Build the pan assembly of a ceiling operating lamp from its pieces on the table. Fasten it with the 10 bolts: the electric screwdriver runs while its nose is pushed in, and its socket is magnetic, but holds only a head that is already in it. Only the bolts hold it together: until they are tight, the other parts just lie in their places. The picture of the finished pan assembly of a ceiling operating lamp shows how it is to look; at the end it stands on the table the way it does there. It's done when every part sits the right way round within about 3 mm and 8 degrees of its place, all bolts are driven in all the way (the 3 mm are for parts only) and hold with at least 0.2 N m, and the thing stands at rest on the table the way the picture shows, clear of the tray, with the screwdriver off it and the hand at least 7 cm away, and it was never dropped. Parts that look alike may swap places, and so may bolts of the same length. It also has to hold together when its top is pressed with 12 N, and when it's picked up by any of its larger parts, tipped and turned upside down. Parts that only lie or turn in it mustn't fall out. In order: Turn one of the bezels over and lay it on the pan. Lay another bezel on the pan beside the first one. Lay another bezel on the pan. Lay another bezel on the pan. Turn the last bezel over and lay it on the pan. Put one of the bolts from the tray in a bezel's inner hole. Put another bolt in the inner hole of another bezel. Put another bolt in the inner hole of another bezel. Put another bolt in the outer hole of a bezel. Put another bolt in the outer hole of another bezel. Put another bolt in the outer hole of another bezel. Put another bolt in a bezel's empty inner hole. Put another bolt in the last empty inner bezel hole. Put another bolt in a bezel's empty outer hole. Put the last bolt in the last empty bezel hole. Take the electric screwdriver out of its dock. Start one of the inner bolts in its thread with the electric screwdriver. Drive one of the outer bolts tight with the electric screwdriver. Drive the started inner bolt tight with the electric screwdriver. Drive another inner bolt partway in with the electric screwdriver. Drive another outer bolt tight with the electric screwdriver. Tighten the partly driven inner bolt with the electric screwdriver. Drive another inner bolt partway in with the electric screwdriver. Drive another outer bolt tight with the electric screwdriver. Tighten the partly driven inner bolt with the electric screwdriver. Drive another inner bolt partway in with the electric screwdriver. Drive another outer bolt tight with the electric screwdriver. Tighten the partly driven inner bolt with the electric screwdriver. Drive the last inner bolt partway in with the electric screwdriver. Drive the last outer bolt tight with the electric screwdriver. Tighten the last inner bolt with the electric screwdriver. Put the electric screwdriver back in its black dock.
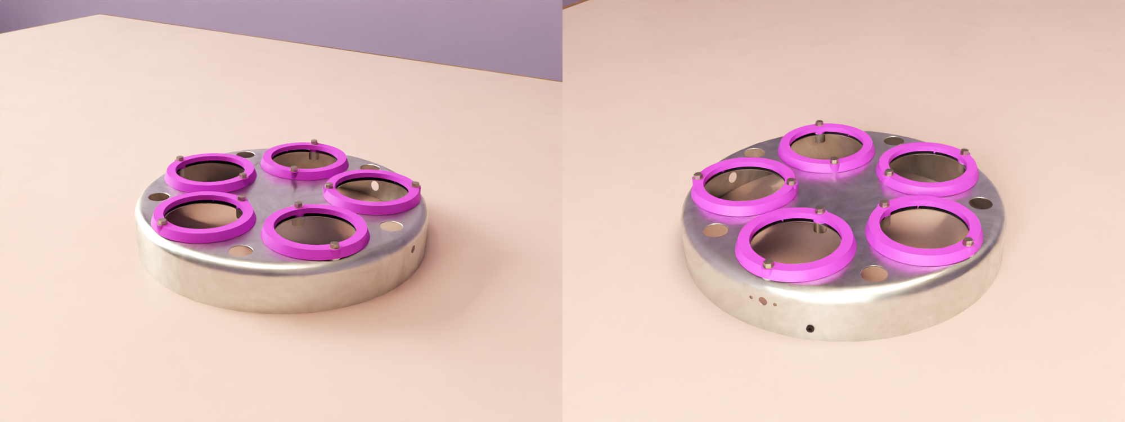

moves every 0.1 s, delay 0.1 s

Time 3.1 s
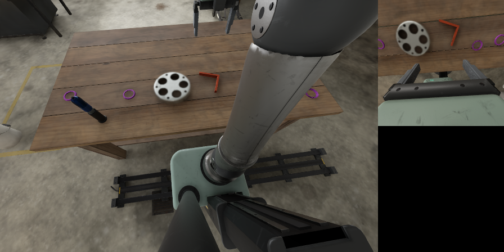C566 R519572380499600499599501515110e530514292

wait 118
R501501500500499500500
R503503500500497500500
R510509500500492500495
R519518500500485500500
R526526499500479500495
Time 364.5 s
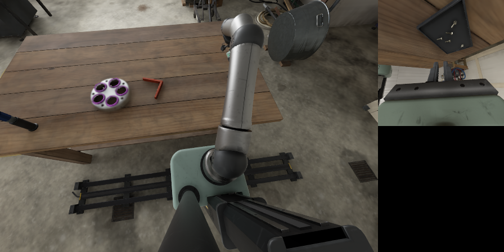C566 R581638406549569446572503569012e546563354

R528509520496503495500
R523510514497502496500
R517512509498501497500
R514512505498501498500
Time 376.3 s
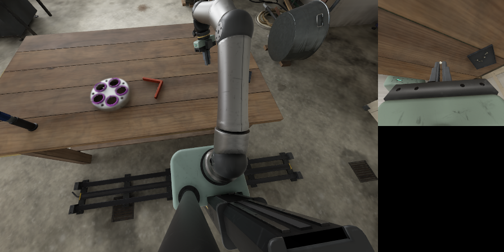C566 R524630407523590463581503559006e531551347

R451500484507502506500
R451499484508502506500
R451499483508502506500
R450500482508502506500
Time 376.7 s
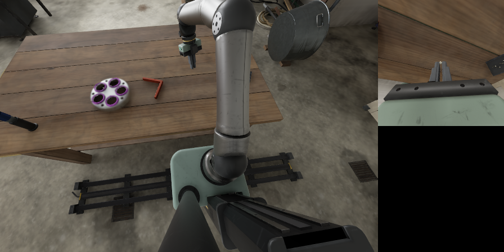C566 R502630400515595473582503557006e527542339

R450501483508502506500
R451500483508502506500
R452501483508502506500
R452501483508502506500
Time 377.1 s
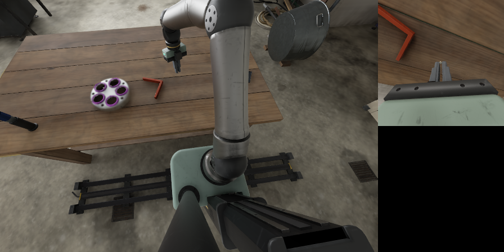C566 R480630393505599485583504555006e521536332

R451501484508502506500
R450501484508501506500
R450501484508501505500
R450500483508502505500
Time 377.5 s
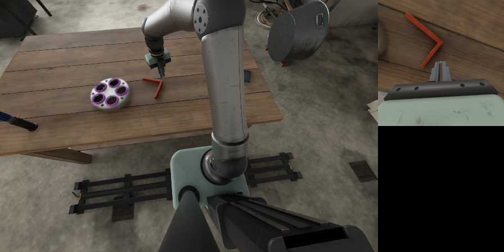C566 R458631385496600497585505553006e514533326

R451500481508502506500
R454500477508502506500
R458500475508502505500
R460499473508501505500
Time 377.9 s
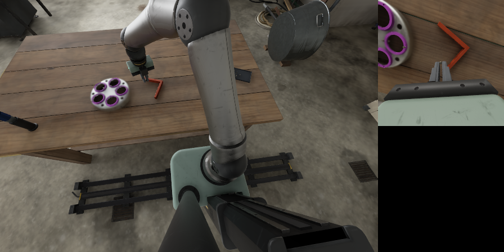C566 R437631377489599509586505551006e505531320

R460501472508501505500e483496483
R459503471508502505500
R459504471508502504500
R459504471508502504500
